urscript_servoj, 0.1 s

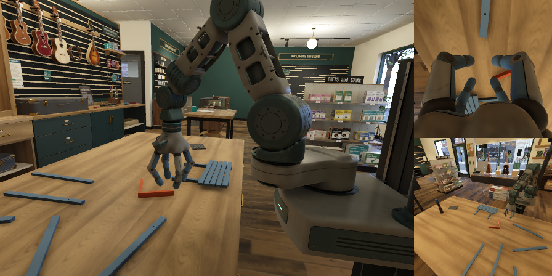R joints -34 60 20 121 1 39 24, 493 -57 114, 0 -1 -100, 63 -78 1, 56, tips 0 -38 158, 37 0 157, 0 37 158, -37 0 158. Torso joints 589. Base. Camera 277 583 398, 16 -96 -21, -99 -17 4
servoj([-0.5872, 1.0456, 0.3435, 2.1168, 0.0095, 0.6797, 0.4214])
rq_move(166)
set_thumb([0.000, -0.038, 0.158])
set_index([0.037, 0.000, 0.157])
set_middle([0.000, 0.037, 0.158])
set_ring([-0.037, 0.000, 0.158])
set_torso([0.589])
set_base([0.000, 0.000, 0.0000])

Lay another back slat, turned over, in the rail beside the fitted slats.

servoj([-0.6792, 1.0148, 0.3436, 2.1031, -0.0019, 0.6958, 0.5688])
set_middle([0.000, 0.038, 0.157])
set_ring([-0.038, 0.000, 0.158])
set_base([0.000, 0.000, 0.0001])
